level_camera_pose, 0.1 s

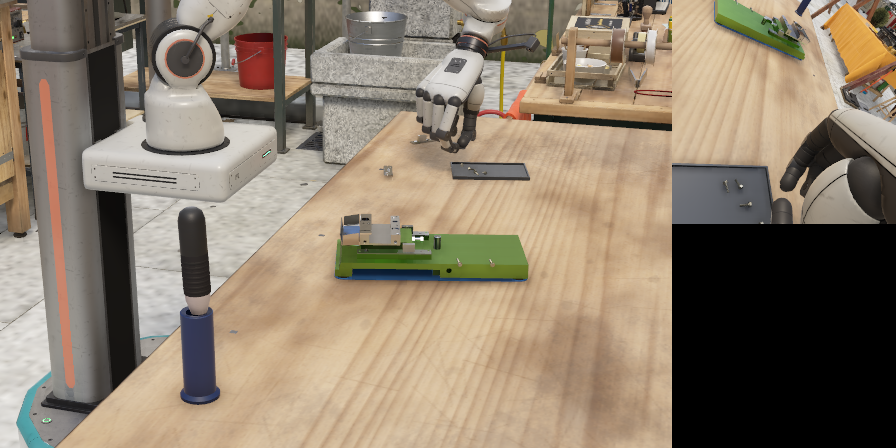R 237 615 2111, 0 100 0, -59 0 -80, 1, tips 24 50 154, 26 83 157, 9 62 106, -14 57 93, -30 56 85. Base. Camera 1415, 0 34 94, 100 0 0
R559654778500600500441500420001t500500500i500500500m500500500r500500500l500500500 B500500500

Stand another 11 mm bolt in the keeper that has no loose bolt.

R561656777500600500441500420001t500501500
